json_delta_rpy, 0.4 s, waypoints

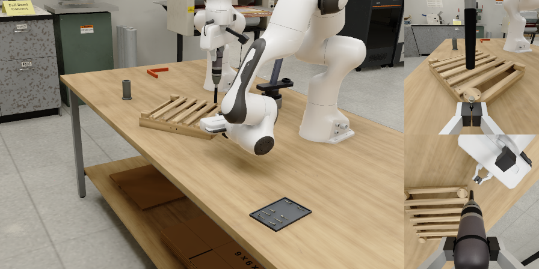R 460 237 326, 0 0 -100, 85 53 0, 35. L 462 273 120, -9 -100 0, -100 9 1, 2. Camera 1285 1489 658, -49 -79 -38, -86 52 3

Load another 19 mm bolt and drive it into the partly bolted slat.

{"right": {"position": {"x": -5.6, "y": 11.5, "z": -2.4}, "rotation": {"roll": 0.2, "pitch": -0.1, "yaw": 2.7}, "grip": 0.00}, "left": {"position": {"x": 0.1, "y": 0.0, "z": 0.1}, "grip": 0.00}}
